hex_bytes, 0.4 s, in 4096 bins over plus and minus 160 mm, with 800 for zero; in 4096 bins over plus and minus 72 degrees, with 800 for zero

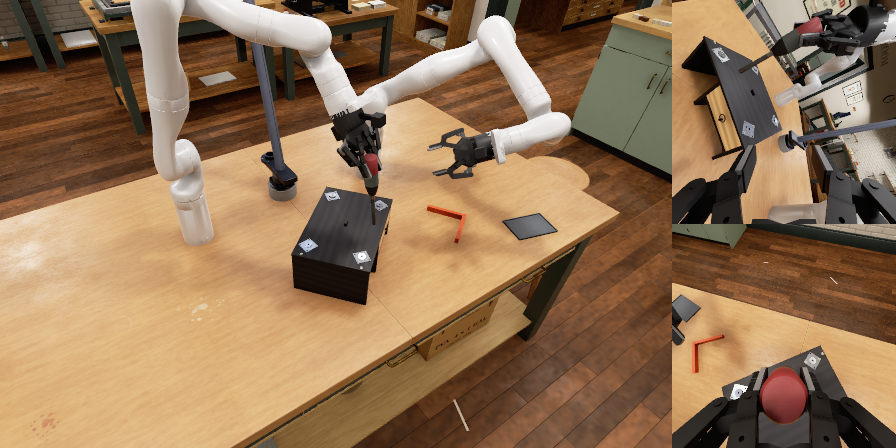R 94 570 857, 45 83 -33, -63 3 -78, 36. L 293 639 995, -95 29 -6, -28 -83 47, 61. Camera 932, 1 66 75, 100 -2 0

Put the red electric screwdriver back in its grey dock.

6304266F28F78B66A0B268849148918957AB5614A9
